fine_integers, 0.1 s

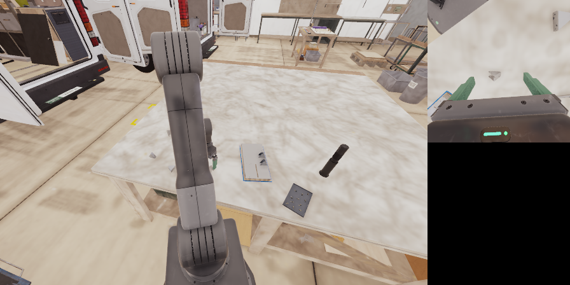R 472 -41 82, 0 -1 -100, 72 69 0, 110. Base. Camera -86 -10 736, 73 -10 -68, -13 -99 0
47167,-4079,8194,12268,28900,-94,10972,0,0,0

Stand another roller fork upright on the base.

47171,-4077,8187,12259,28904,-52,10972,2000,3596,-1
